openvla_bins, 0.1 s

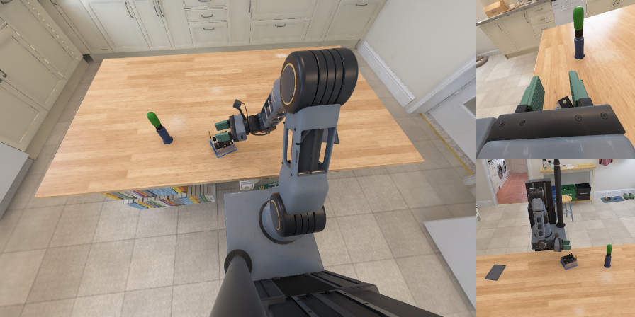R -76 -106 631, -98 19 9, -11 -85 52, 45. Base. Camera 654, 0 -47 -88

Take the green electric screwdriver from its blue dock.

120 120 115 126 136 110 168 128 128 128
